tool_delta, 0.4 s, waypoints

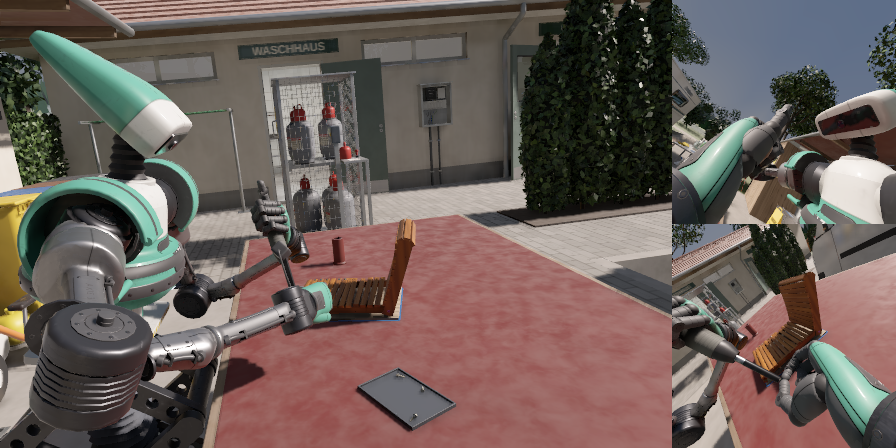R -118 358 896, -53 38 76, 83 6 56, 0, tips 18 41 106, 19 53 108, 7 45 62, -10 43 56, -22 42 51. L -216 183 951, -74 -22 -63, -59 67 46, 0, tips 66 -96 79, 21 -42 76, 5 -42 76, -11 -35 72, -28 -42 75. Base. Camera 481, -2 22 97, 100 9 0

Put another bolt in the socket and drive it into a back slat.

R502500500494500499500t503517489i504484489m500500500r500500500l500500500 L500500500499500501501t499500500i500500498m500500497r500499496l500500499 B500500500
